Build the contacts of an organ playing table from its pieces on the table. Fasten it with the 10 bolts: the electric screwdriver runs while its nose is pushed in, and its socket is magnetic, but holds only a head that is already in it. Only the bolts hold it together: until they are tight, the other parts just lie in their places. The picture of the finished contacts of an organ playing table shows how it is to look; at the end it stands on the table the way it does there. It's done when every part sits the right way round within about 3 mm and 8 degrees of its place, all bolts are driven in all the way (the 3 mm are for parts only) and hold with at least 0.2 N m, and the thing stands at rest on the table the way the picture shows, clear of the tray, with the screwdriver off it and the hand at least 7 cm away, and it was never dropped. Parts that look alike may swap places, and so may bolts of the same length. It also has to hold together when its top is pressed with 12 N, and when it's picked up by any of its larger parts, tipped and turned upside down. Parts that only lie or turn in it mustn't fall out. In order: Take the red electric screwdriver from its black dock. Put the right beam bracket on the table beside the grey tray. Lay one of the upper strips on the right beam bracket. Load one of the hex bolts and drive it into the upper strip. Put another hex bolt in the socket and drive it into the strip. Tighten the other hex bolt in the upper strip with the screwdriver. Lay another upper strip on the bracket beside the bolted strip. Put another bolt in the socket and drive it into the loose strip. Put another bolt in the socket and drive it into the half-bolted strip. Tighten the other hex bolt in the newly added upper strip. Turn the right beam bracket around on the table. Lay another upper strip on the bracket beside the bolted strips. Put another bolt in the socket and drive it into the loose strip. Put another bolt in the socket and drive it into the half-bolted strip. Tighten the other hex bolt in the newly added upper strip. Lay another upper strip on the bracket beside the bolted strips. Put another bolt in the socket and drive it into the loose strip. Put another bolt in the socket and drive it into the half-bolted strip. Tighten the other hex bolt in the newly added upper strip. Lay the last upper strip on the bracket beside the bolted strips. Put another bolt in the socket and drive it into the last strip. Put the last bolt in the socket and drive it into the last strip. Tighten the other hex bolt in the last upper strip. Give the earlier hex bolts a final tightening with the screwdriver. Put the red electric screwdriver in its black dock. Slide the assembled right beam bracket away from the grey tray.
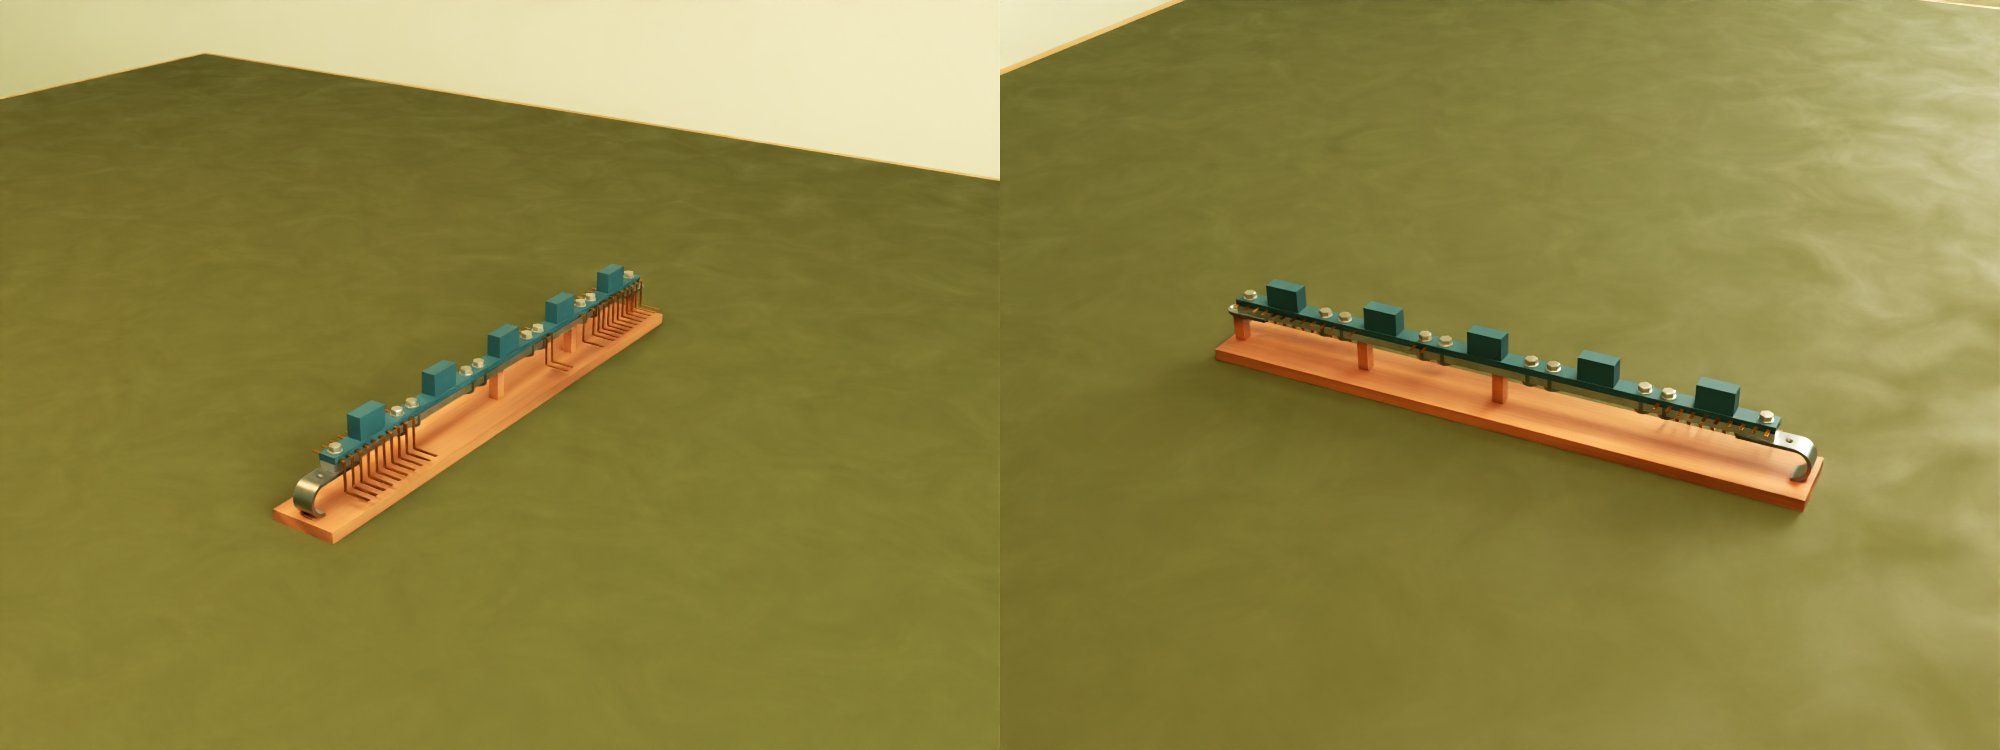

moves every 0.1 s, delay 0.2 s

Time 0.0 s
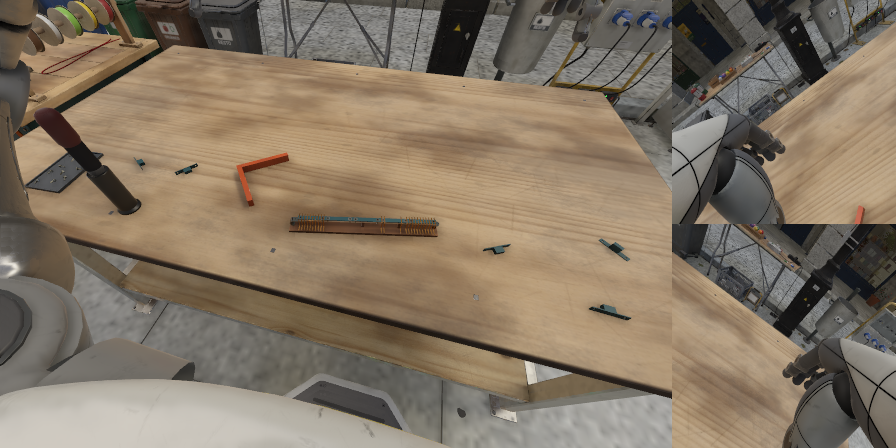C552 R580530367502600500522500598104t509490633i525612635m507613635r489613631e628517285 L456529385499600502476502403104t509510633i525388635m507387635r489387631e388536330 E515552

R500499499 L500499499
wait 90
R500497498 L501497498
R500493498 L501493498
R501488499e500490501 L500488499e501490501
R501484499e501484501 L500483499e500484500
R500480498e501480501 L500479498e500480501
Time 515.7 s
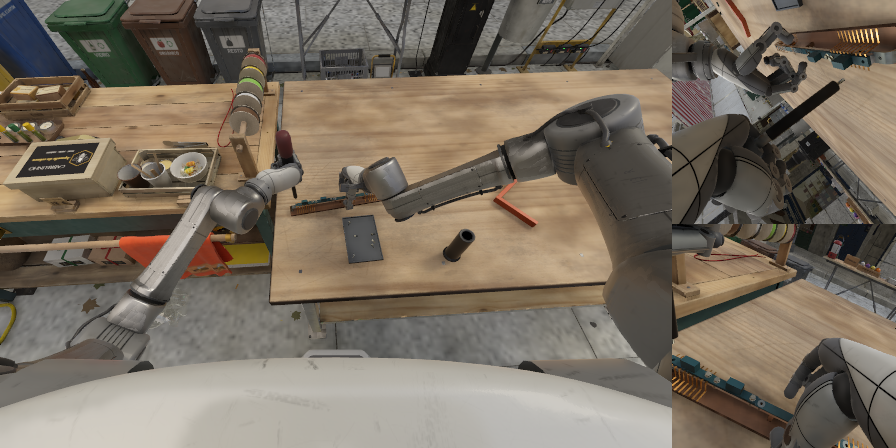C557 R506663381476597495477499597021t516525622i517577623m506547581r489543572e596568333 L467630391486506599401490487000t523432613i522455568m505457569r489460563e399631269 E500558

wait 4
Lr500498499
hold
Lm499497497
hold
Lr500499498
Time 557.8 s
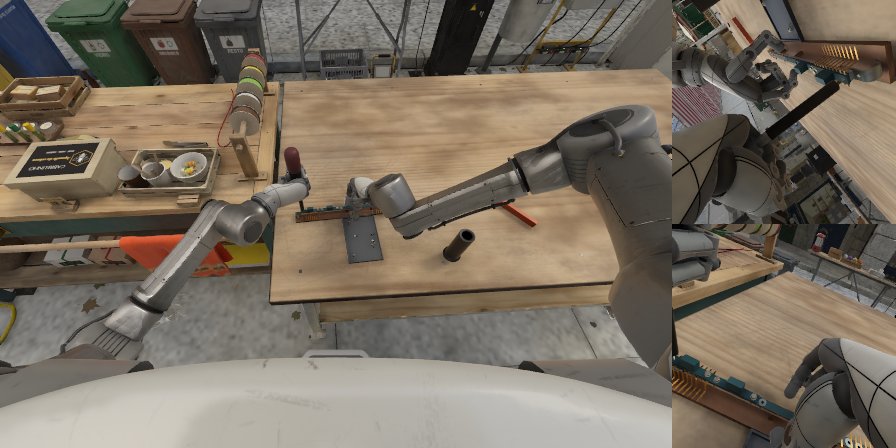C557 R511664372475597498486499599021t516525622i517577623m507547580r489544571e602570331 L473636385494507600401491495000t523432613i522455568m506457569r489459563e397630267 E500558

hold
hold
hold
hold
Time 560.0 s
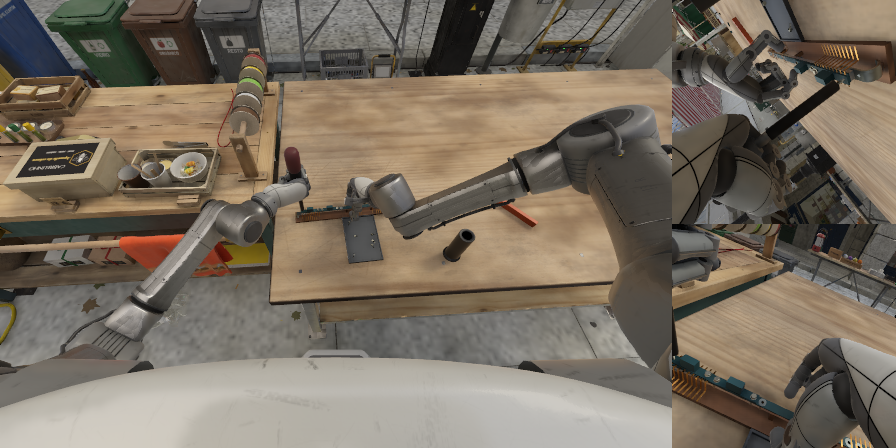C557 R511664372475597498486499599021t516525622i517577623m507547580r489544571e602570331 L473636385494507600401491495000t523432613i522455568m506457569r489459563e398630267 E500558

hold
Lm501497497
hold
hold
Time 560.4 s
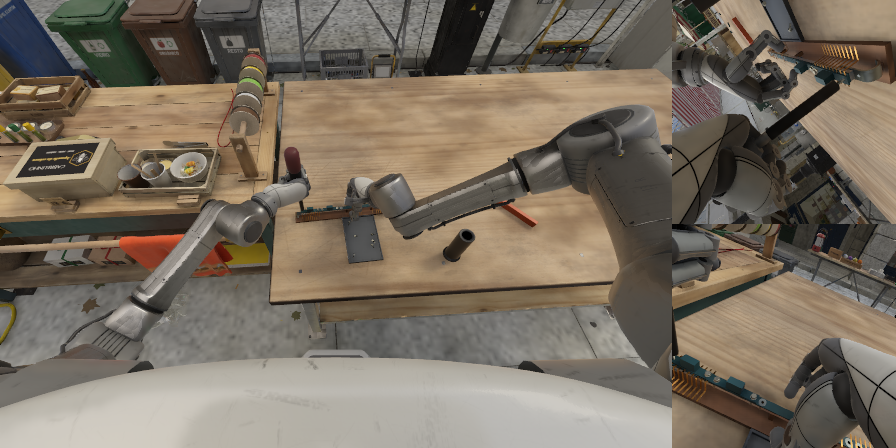C557 R511664372475597498486499599021t516525622i517577623m507547580r489544571e602570331 L473636385494507600401491495000t523432613i522455568m506457569r489459563e398630267 E500558

hold
Li499501499
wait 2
Lm499496498
hold
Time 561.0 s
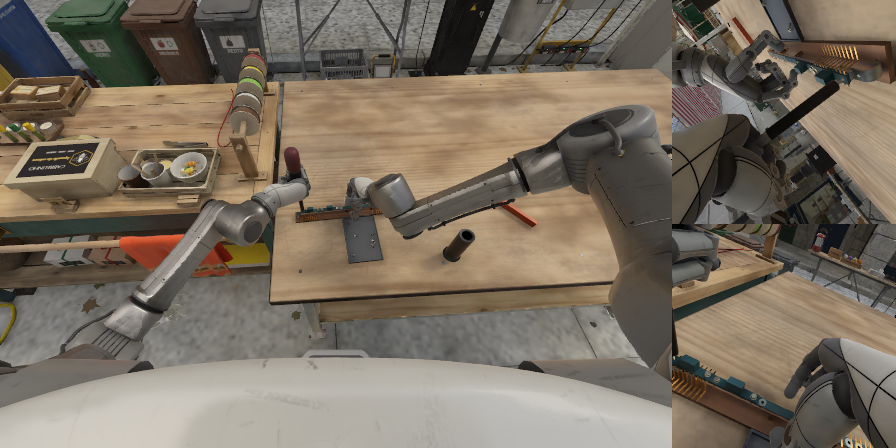C557 R511664372475597498486499599021t516525622i517577623m507547580r489544571e602570331 L473636385494507600401491495000t523432613i522455568m506457569r489460563e397630267 E500558

hold
Li500500498
Lr500498499
L500500499
hold
L500500499
hold
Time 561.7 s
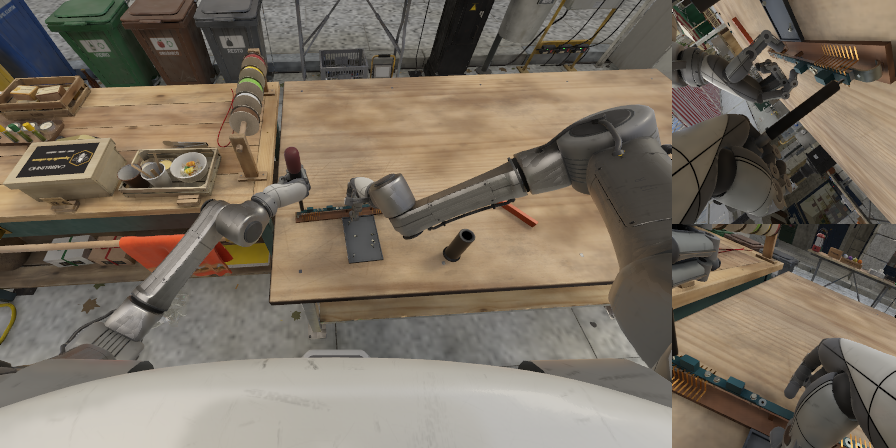C557 R511664372475597498486499599021t516525622i517577623m507547580r489544571e602570331 L473637385494507600401491495000t523432613i522455568m506456569r489459563e397630267 E500558

L501499498i500500499
L501498497
hold
L500498498m501497497r499498498
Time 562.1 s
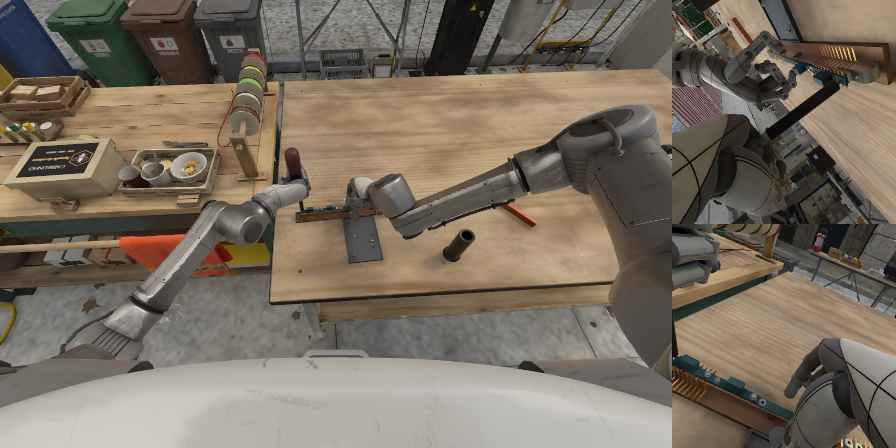C557 R511664372475597498486499599021t516525622i517577623m507547580r489544571e602570331 L473637385494507600401491495000t523432613i522455568m506456569r490459564e398630267 E500558

hold
hold
hold
hold
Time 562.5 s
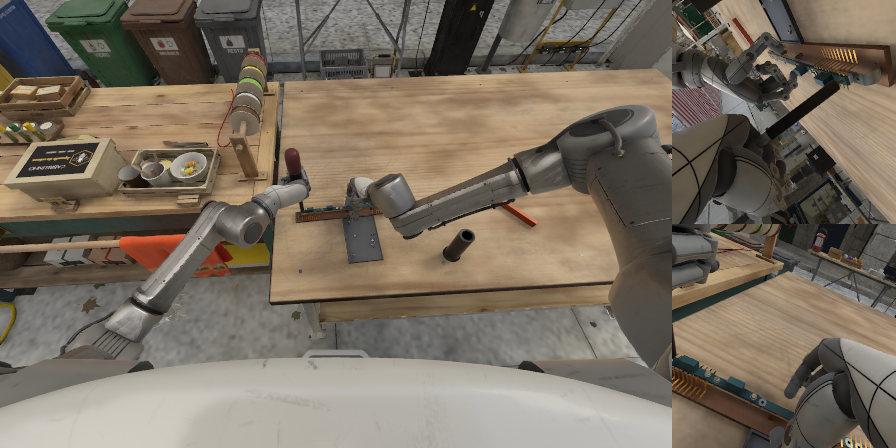C557 R511664372475597498486499599021t516525622i517577623m507547580r489544571e602570331 L473637385494507600401491495000t523432613i522455568m506457569r489459563e398631266 E500558

L500499499
L500500499r500498498
L501500498m499497497
L501499499
L501499500
hold
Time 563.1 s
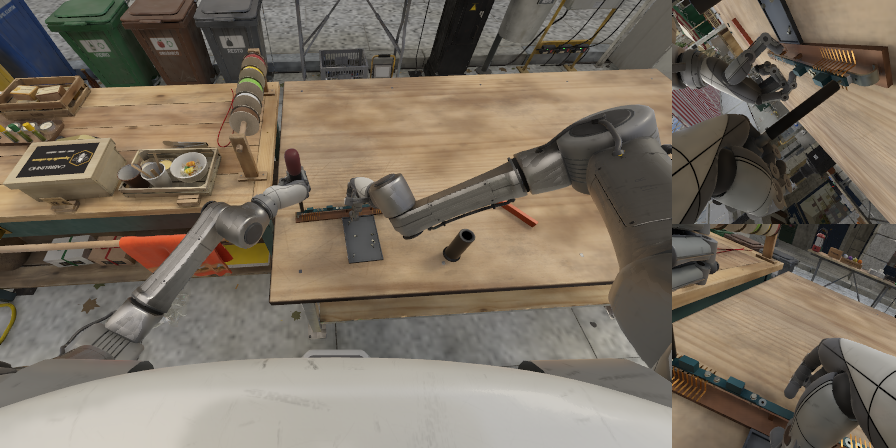C557 R511664372475597498486499599021t516525622i517577623m507547580r489544571e602570331 L473637384494507600401491495000t523432613i522455568m506457569r489459563e398631266 E500558

L499499498
L499498498m500496497
L501498498
L501499499
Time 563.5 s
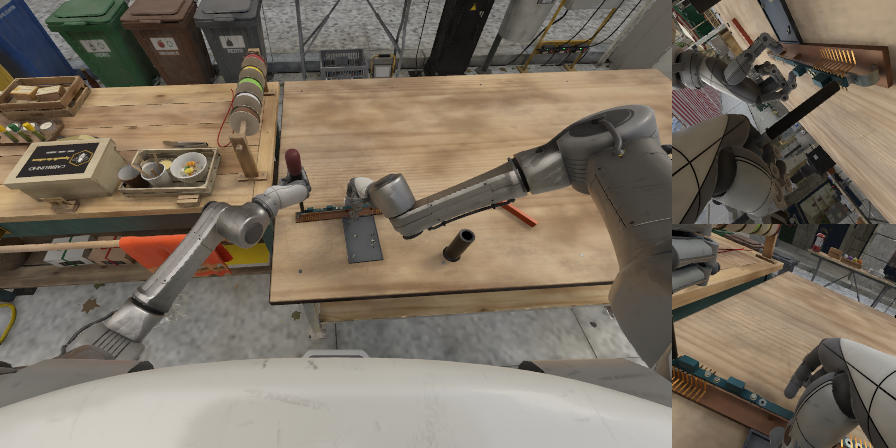C557 R511664372475597498486499599021t516525622i517577623m507547580r489544571e602570330 L473637385494507600401491495000t523432613i522455568m506457569r489459563e398631266 E500558

L500499500i500499499r500498498
hold
L500499498
hold
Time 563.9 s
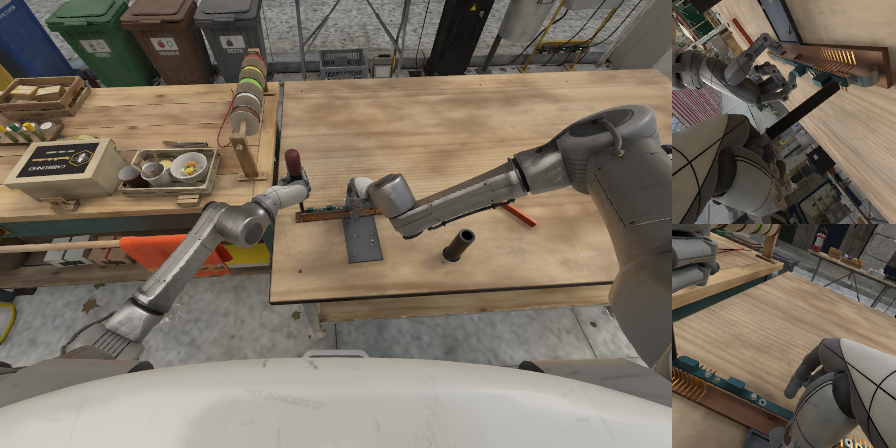C557 R511663372475597498486499599021t516525622i517577623m507547580r489544571e602570331 L473637385494507600401491495000t523432613i522455568m506457569r489459563e398631266 E500558

L501498499
L501498500
L500499499m501496498
hold
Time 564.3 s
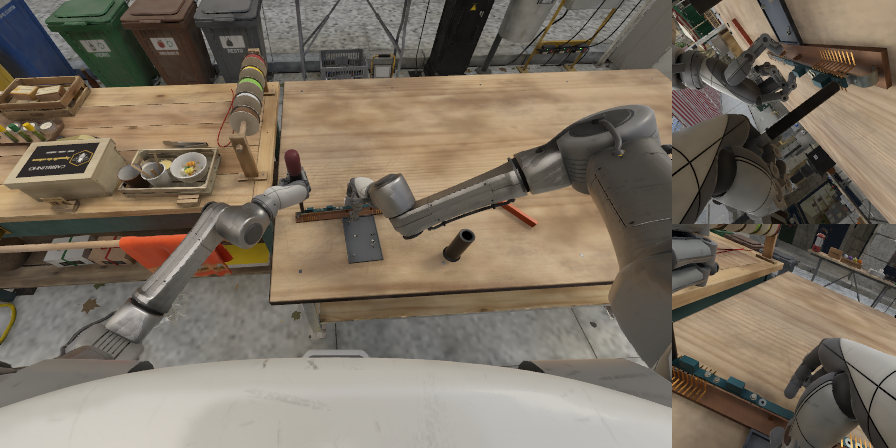C557 R511663372475597498486499599021t516525622i517577623m507547580r489544571e602570331 L473637384494507600401491495000t523432613i522455568m506457569r489459563e398631266 E500558

Li500500499
hold
hold
hold
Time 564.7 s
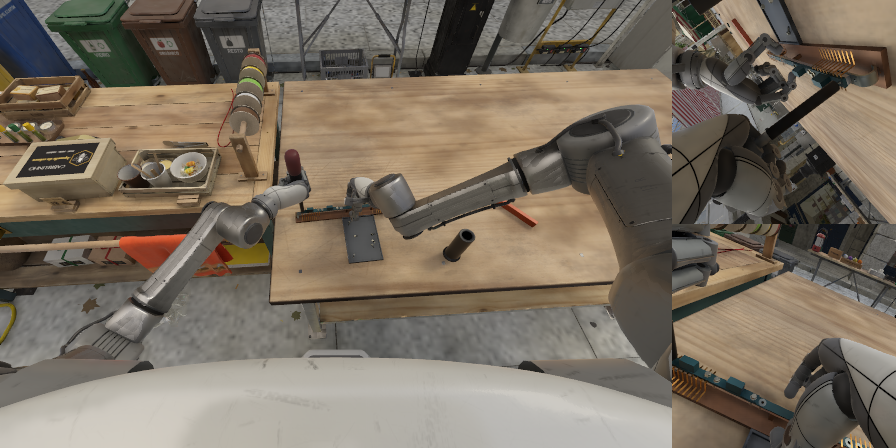C557 R511664372475597498486499599021t516525622i517577623m507547580r489544571e602570331 L473637385494507600401491495000t523432613i522455568m506456569r489459563e398631266 E500558

Lm499497497
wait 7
Li500500498r500499499
hold
hold
hold
hold
Li499500499m501496497
hold
hold
hold
hold
Lr500498498
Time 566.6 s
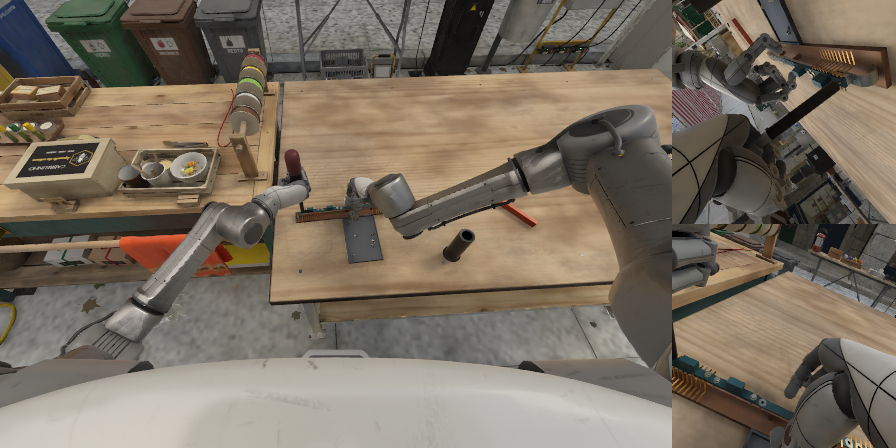C557 R511664372475597498486499599021t516525622i517577623m507547580r489544571e602570331 L473637385494507600401491495000t523432613i522455568m506457569r489460563e398631266 E500558

Lm499496498
hold
hold
Li500500499
hold
hold
hold
Lm500497497
hold
hold
hold
hold
hold
Li500500498r499498499
Lm501496497
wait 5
Li500500499
Lm500497497
L500499499r500498498
L500500499m499497497
hold
L500501499
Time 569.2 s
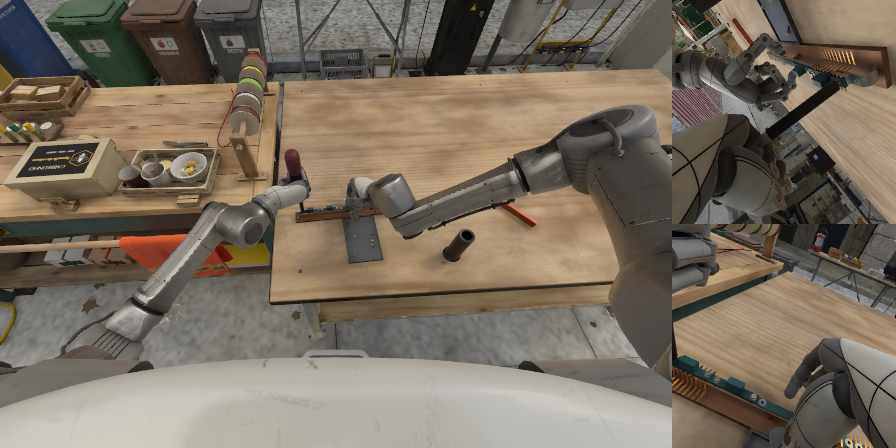C557 R511663372475597498486499599021t516525622i517577623m507547580r489544571e602570331 L473638385494507600401491495000t523432613i522455568m506457569r489459563e398631266 E500558

hold
L500501499r501499498
hold
Lm500496498
L500501499
L501502499
hold
Lr499498499
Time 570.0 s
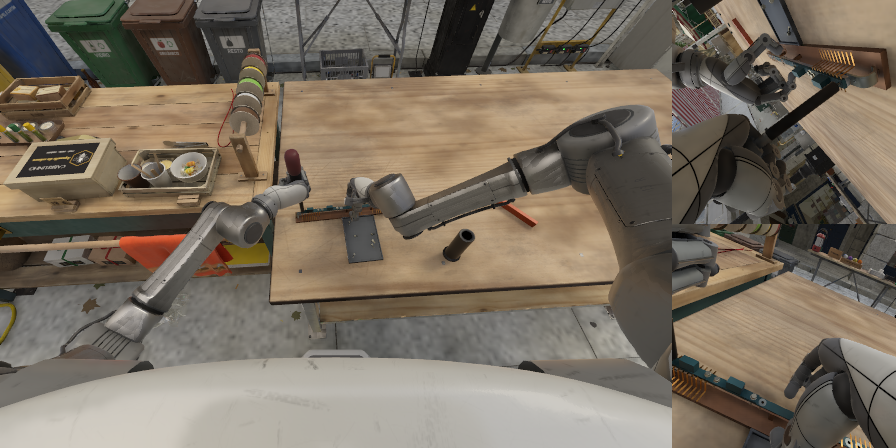C557 R511664372475597498486499599021t516525622i517577623m507547580r489544571e602570331 L473638385494508600401491495000t523432613i522455568m506457569r490460563e398630267 E500558

hold
Lm501496497
L500502498
hold
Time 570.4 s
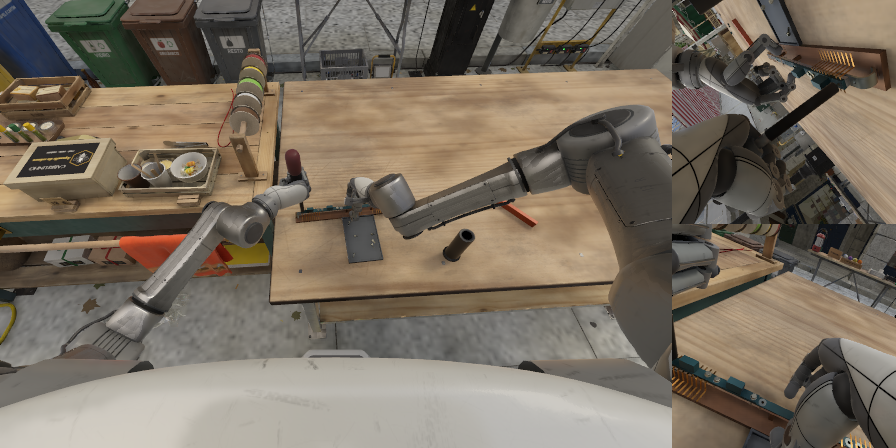C557 R511664372475597498486499599021t516525622i517577623m507547580r489544571e602570331 L473638385494508600401491495000t523432613i522455568m505456569r489459563e398631267 E500558

hold
L500502499
hold
hold
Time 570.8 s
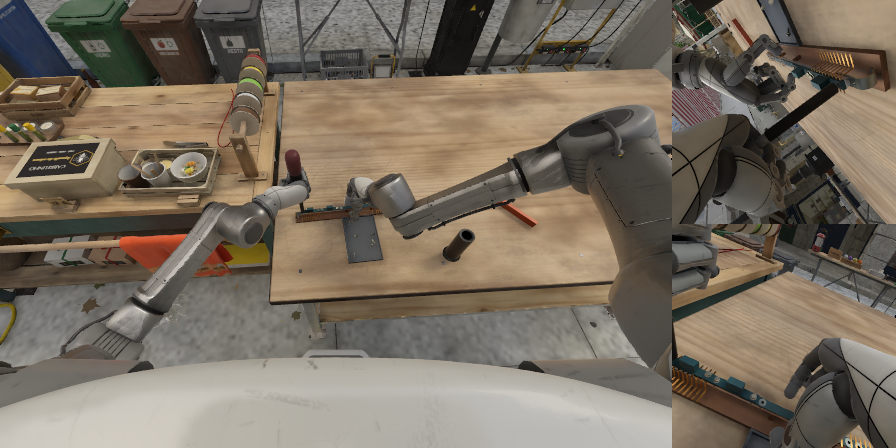C557 R511663372475597498486499599021t516525622i517577623m507547580r489544571e602570331 L473638385494508600401491495000t523432613i522455568m506456569r489459563e398631267 E500558

hold
hold
Lm500497497r500499498
hold
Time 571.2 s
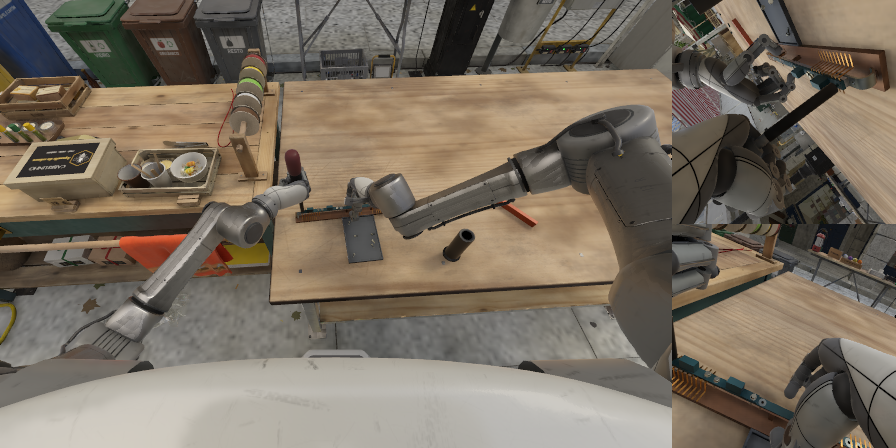C557 R511664372475597498486499599021t516525622i517577623m507547580r489544571e601570331 L473638385494508600401491495000t523432613i522455568m506456569r489459563e398630267 E500558

hold
L500502498
L500503498
hold
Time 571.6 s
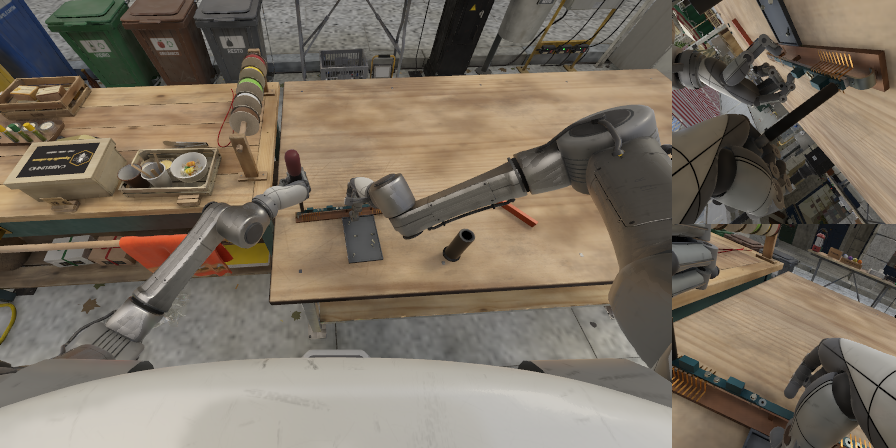C557 R511663372475597498486499599021t516525622i517577623m507547580r489544571e602570331 L473638385494508600401491495000t523432613i522455568m506457569r489460563e398630267 E500558

L501503499
L501503499m499496498
Lr501498498
L500503498
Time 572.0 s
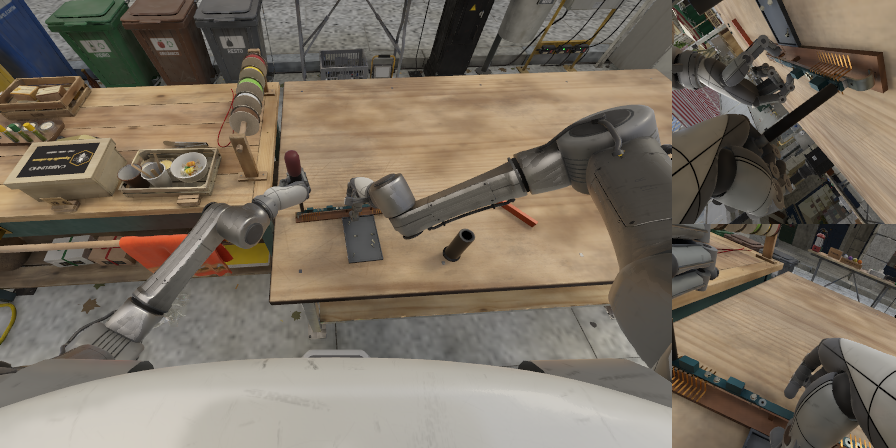C557 R511663372475597498486499599021t516525622i517577623m507547580r489544571e602570331 L473639385494508600401491495000t523432613i522455568m506457569r489460563e398630267 E500558

hold
Lr500498499
Lm501496497
Li499500499
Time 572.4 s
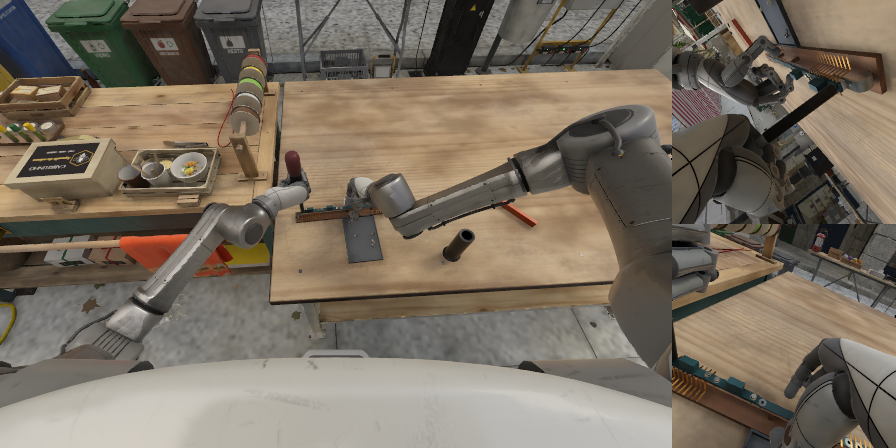C557 R511663372475597498486499599021t516525622i517577623m507547580r489544571e601570331 L473639385494508600400491495000t523432613i522455568m505457569r490459563e397630267 E500558

hold
hold
Lr499498498
hold
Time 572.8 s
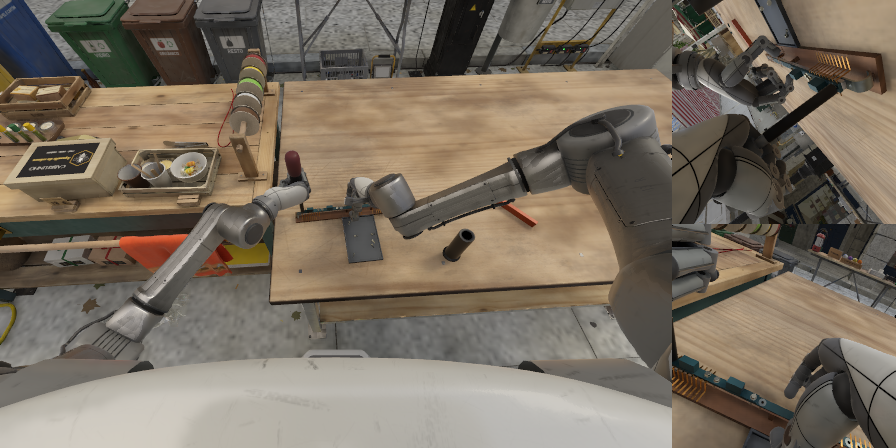C557 R511664372475597498486499599021t516525622i517577623m507547580r489544571e601570331 L473639385494508600400491495000t523432613i522455568m506456569r490459563e397630267 E500558

hold
Li500500499
hold
hold
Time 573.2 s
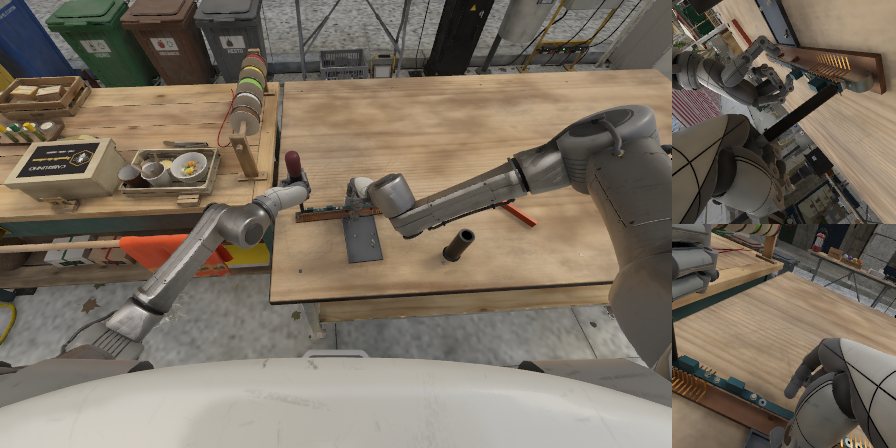C557 R511663372475597498486499599021t516525622i517577623m507547580r489544571e601570331 L473639385494508600400491495000t523432613i522455568m506456569r489459563e398630267 E500558

hold
Lm500496498r500498499
L500501499501500501500
hold
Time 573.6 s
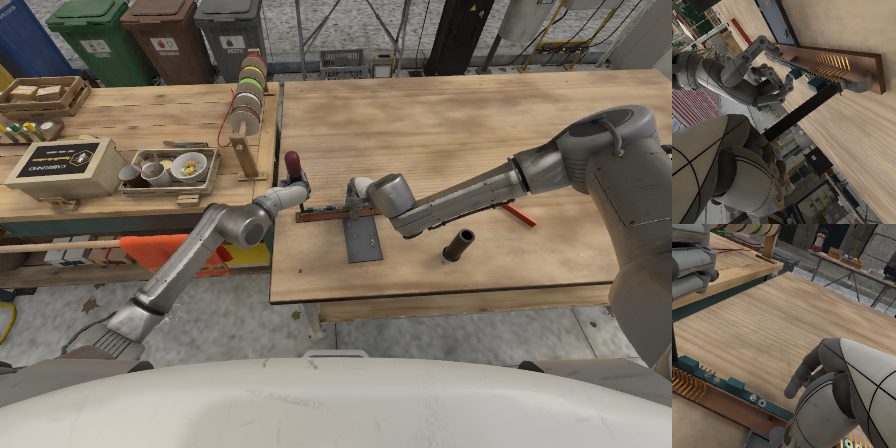C557 R511663372475597498486499599021t516525622i517577623m507547580r489544571e601570331 L473639385494508599401491494000t523432613i522455568m506457569r489460563e398631266 E500558

Li500499498
hold
L500500499
hold
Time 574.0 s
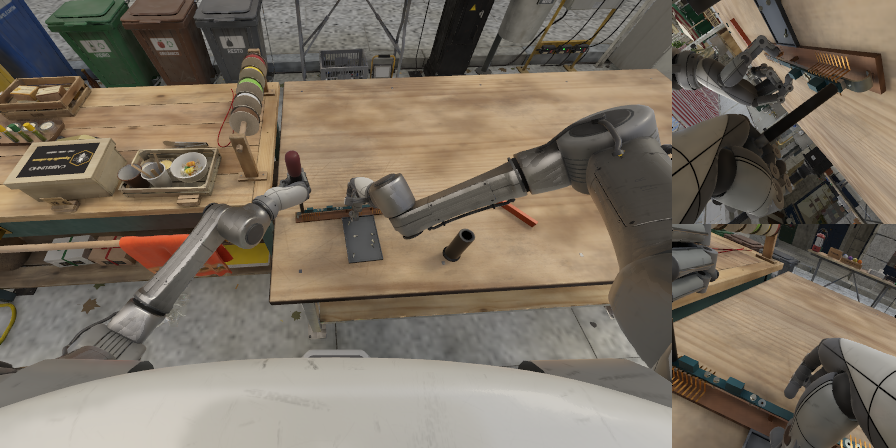C557 R511663372475597498486499599021t516525622i517577623m507547580r489544571e601570331 L473639385494508599401491494000t523432613i522455568m506457569r489460563e398631266 E500558

L501499499
L501499499i501500498
L500498499
hold
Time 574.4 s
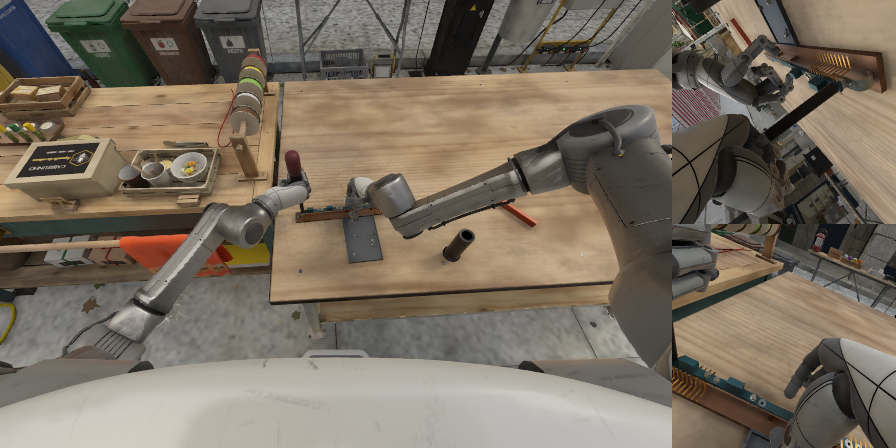C557 R511663372475597498486499599021t516525622i517577623m507547580r489544571e601570331 L473639385494508599401491494000t523432613i522455568m506457569r489460563e398631266 E500558

hold
hold
Li499500499
L501499499
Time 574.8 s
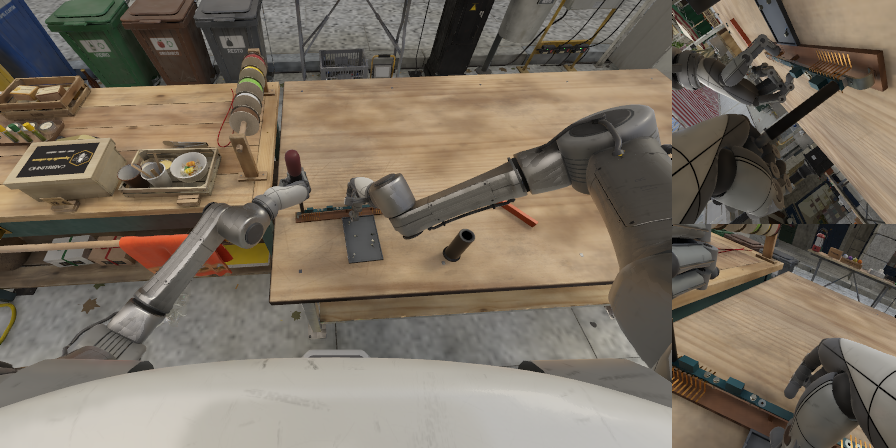C557 R511663372475597498486499599021t516525622i517577623m507547580r489544571e602570331 L473639385494508600401491494000t523432613i523455568m506457569r489460563e398631266 E500558

hold
hold
Lr500497499
hold
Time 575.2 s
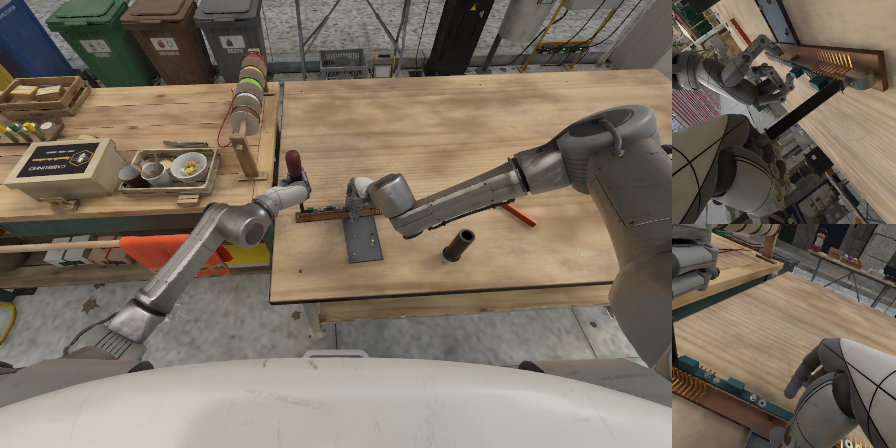C557 R511663372475597498486499599021t516525622i517577623m507547580r489544571e602570331 L473639385494507600401491494000t523432613i522455568m506457569r489460563e399631266 E500558

L500499499
Lm499496497
Li500499498r500498498
hold
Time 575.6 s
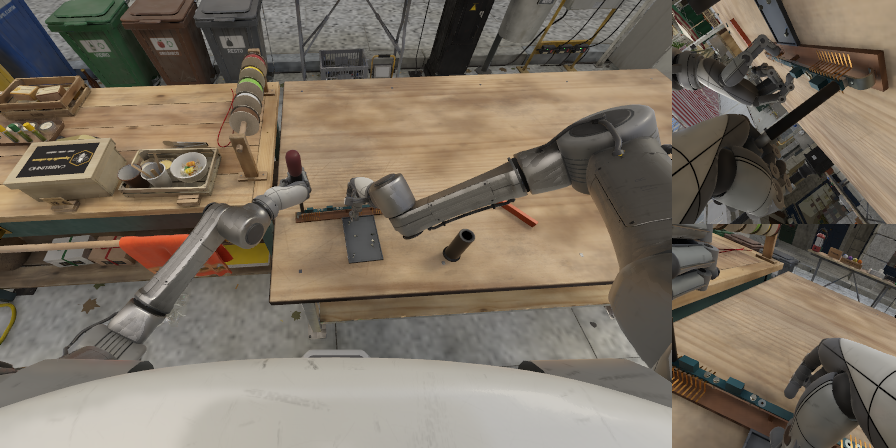C557 R511663372475597498486499599021t516525622i517577623m507547580r489544571e602570331 L473639385494507600401491494000t523432613i522455568m506457569r489459564e398631266 E500558

hold
Lr500498497
Lm500496497
hold
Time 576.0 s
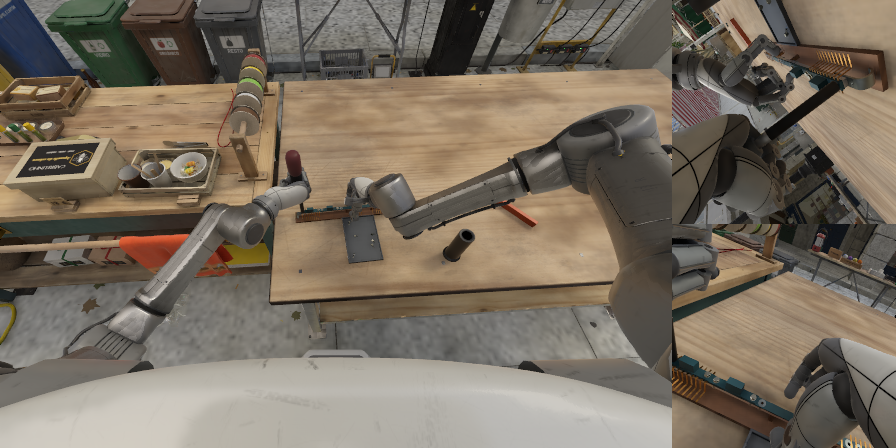C557 R511663372475597498486499599021t516525622i517577623m507547580r489544571e602570331 L473639385494507600401491494000t523432613i522455568m505457569r489459564e398631266 E500558

hold
Lm501496497
hold
hold
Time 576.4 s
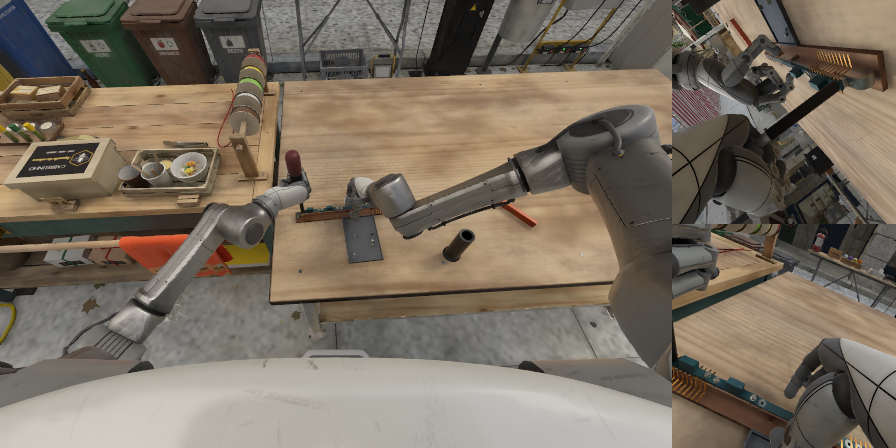C557 R511663372475597498486499599021t516525622i517577623m507547580r489544571e602570331 L473639385494507600401491494000t523432613i522455568m505457569r490460563e398631266 E500558

hold
Lr499497498
Lm500495497
hold
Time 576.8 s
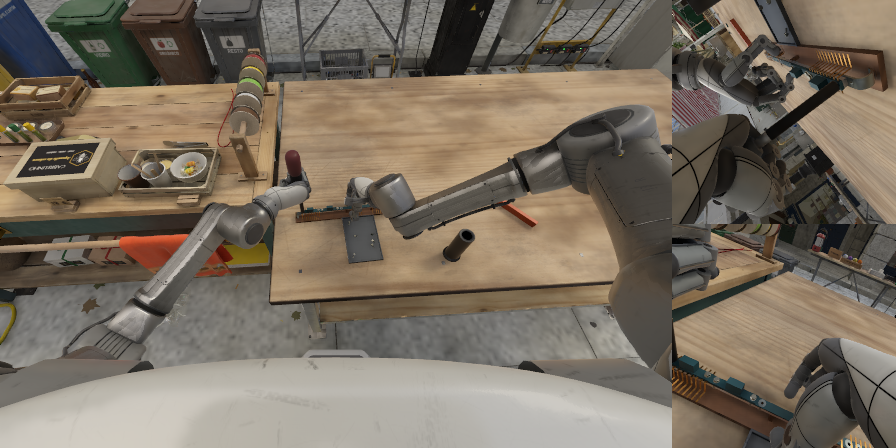C557 R511663372475597498486499599021t516525622i517577623m507547580r489544571e602570331 L473639385494507600401490495000t523432613i522455568m506457569r490460563e398631266 E500558

hold
hold
hold
hold
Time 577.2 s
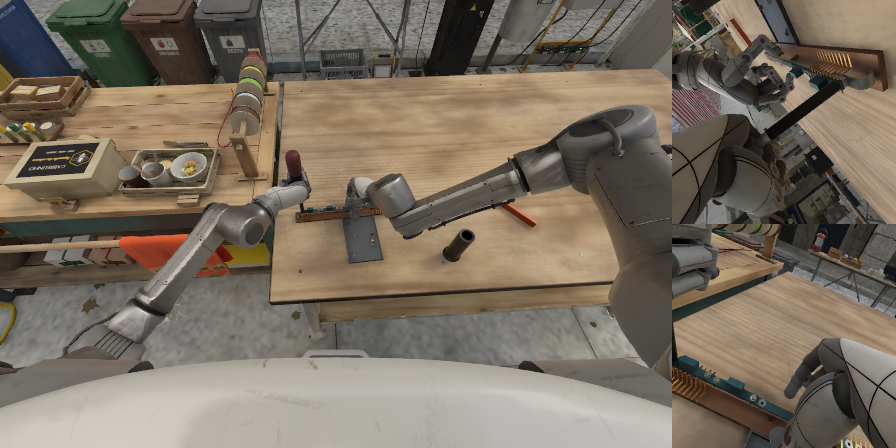C557 R511663372475597498486499599021t516525622i517577623m507547580r489544571e602570331 L473639385494507600401491494000t523432613i522455568m506457569r489459563e398631266 E500558

Lr500497498
Li499500499
Lm499496497
hold
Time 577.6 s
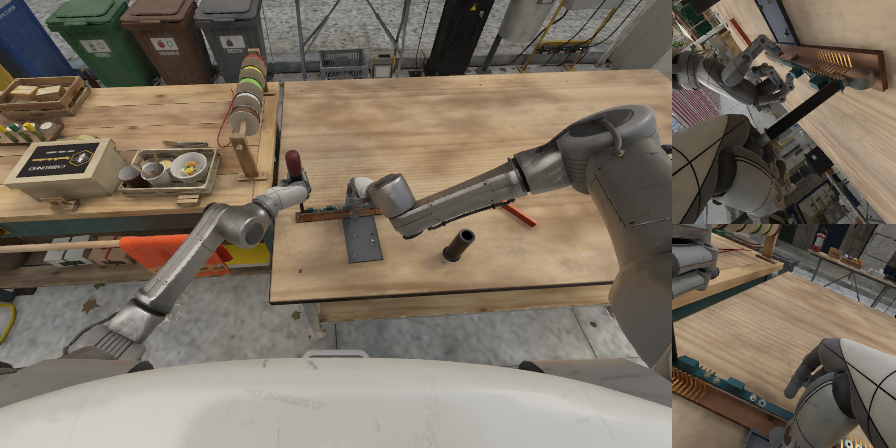C557 R511663372475597498486499599021t516525622i517577623m507547580r489544571e602570331 L473639385494507600401491494000t523432613i522455568m506457569r489459563e398631266 E500558

hold
hold
hold
Li500500498
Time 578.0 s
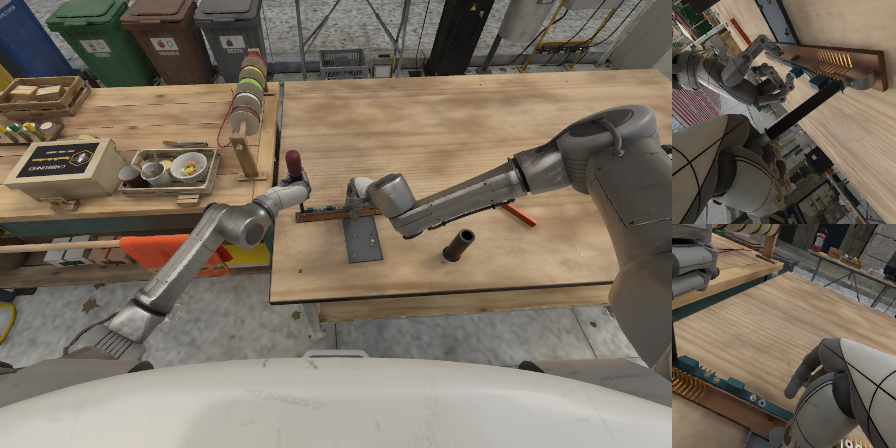C557 R511663372475597498486499599021t516525622i517577623m507547580r489544571e602570331 L473639385494507600401491494000t523432613i522455569m505457569r489459563e398631266 E500558

Lr500497497
hold
Lm501495497
hold
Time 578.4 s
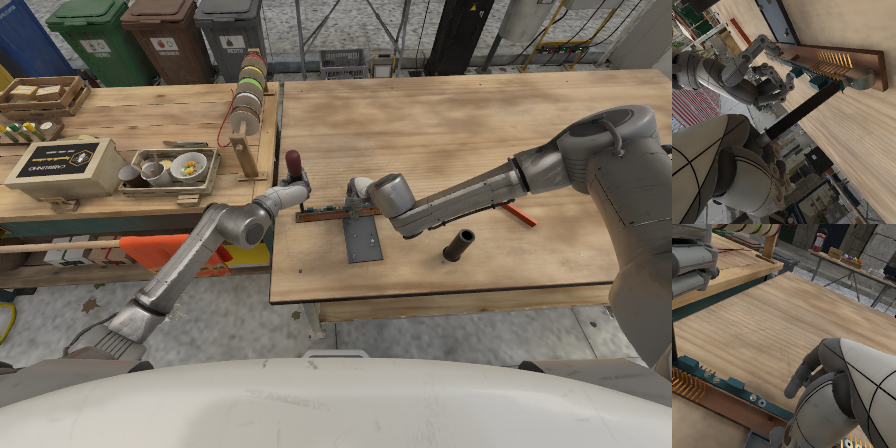C557 R511663372475597498486499599021t516525622i517577623m507547580r489544571e602570331 L473639385494507600401491494000t523432613i522455568m505457569r489459563e398631266 E500558

hold
Lr500498497
Li500500499
hold
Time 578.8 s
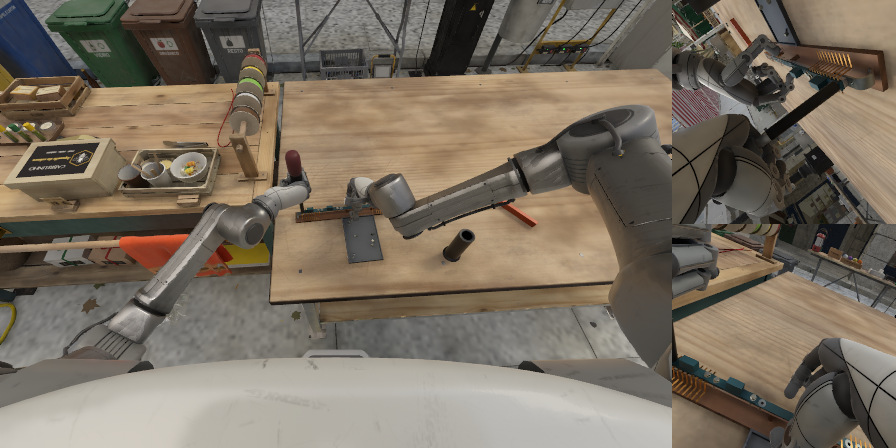C557 R511663372475597498486499599021t516525622i517577623m507547580r489544571e602570331 L473639385494507600401491494000t523432613i522455568m506456569r489459563e398631266 E500558

hold
L499499499500500498500
L496500498501500495500
L493500498502500491500
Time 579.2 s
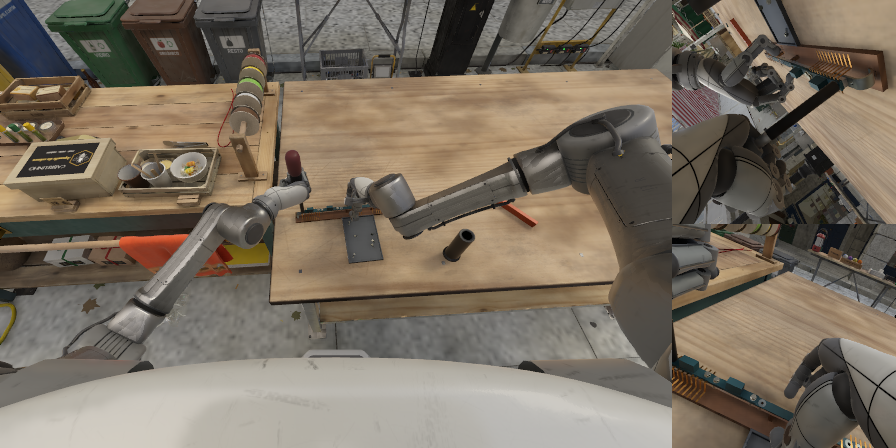C557 R511663372475597498486499599021t516525622i517577623m507547580r489544571e602570331 L473639385494507600401491495000t523432613i522455568m506457569r490459563e398631266 E500558

L490500497502500489500i500499498r500497498
L489501498502500487500m499496497
L489502498502500486500
L488503498502500487500e482485509
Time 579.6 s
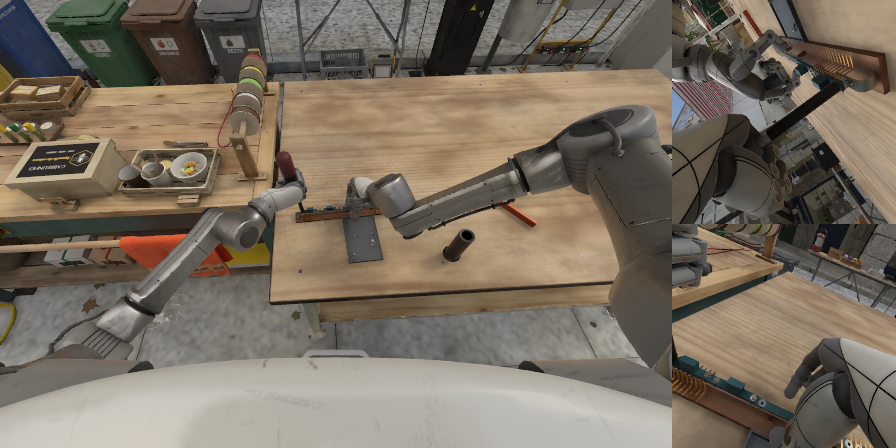C557 R511663372475597498486499599021t516525622i517577623m507547580r489544571e602570331 L470639384495506600400502494000t523432613i522455568m506457569r490459563e393628267 E500558

L488503497502500487500r499498498
L489504497502500487500
L491504498502500488500
L493503499502500491500
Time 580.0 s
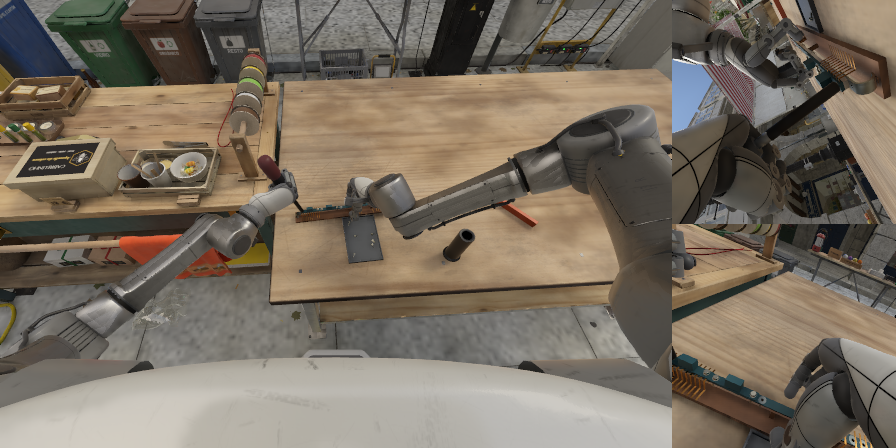C557 R511663372475597498486499599021t516525622i517577623m507547580r489544571e602570331 L466640384495505600403523494000t523432613i522455568m505457569r489459563e385622269 E500558

L496501499501500495500
L499499498500500498500m501495497
L499497499500500499500
L499494499
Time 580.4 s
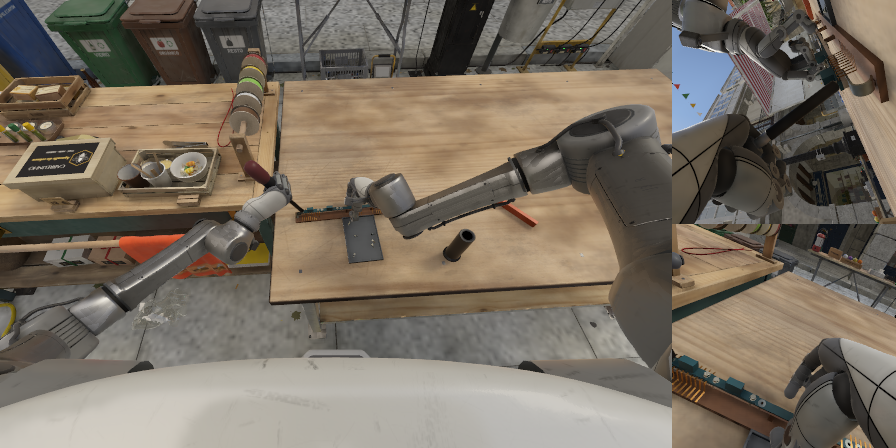C557 R511663372475597498486499599021t516525622i517577623m507547580r489544571e602570330 L463641383496504600407536495000t523432613i522455568m505457569r489459563e383619271 E500558

L499493499
L499494499500500501500i500500499
L500495499r500497498
L500496499
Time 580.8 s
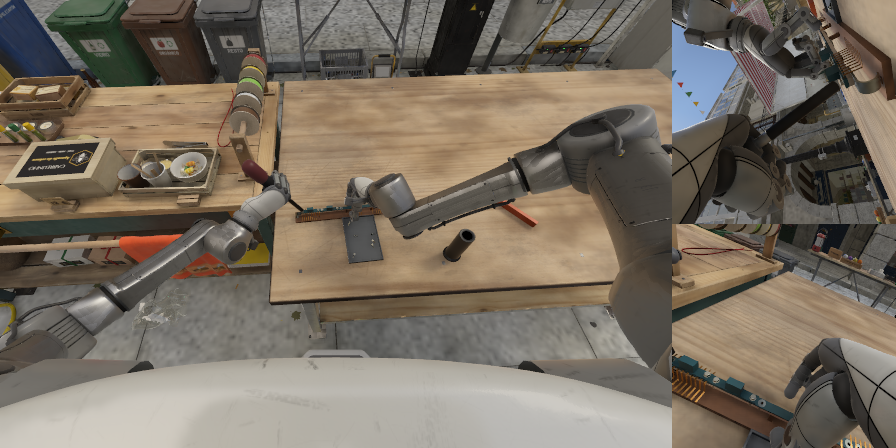C557 R511663372475597498486499599021t516525622i517577623m507547580r489544571e602570330 L462640383496503600407537495000t523432613i522455568m506457569r489459563e382619270 E500558

hold
hold
Lm499496496
hold
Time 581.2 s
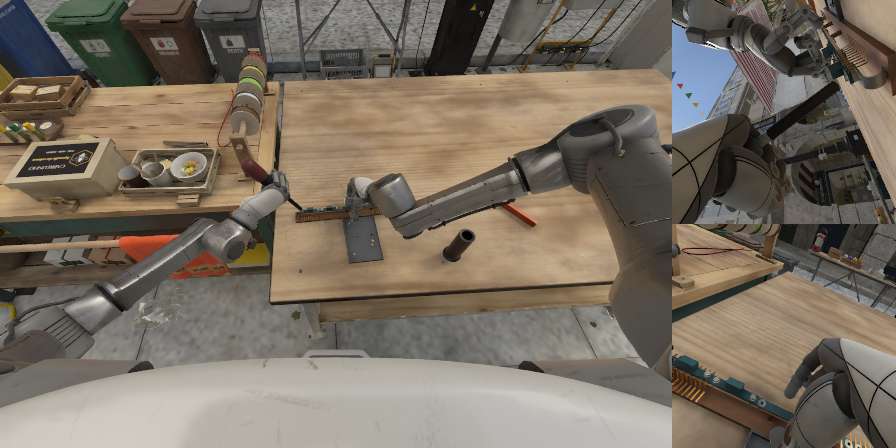C557 R511663372475597498486499599021t516525622i517577623m507547580r489544571e602570331 L462639383496503600407537496000t523432613i522455568m506457569r489459563e382618270 E500558

hold
hold
hold
hold
Lr500497497
hold
hold
Lm501495497
Li499500498
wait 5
Lm499495497
Li500500498r499497498
hold
hold
hold
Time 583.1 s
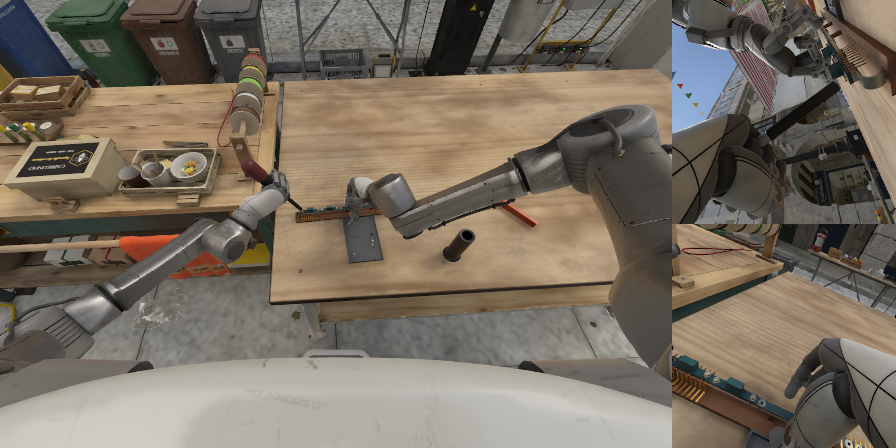C557 R511663372475597498486499599021t516525622i517577623m507547580r489544571e602570331 L462639383496503600407537496000t523432613i522455568m506457569r489459563e382618270 E500558

Lm500495496
hold
hold
Lr500497498
hold
hold
Lm501495496
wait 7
Lm499495497
hold
Lr500498497
Li500500499
hold
hold
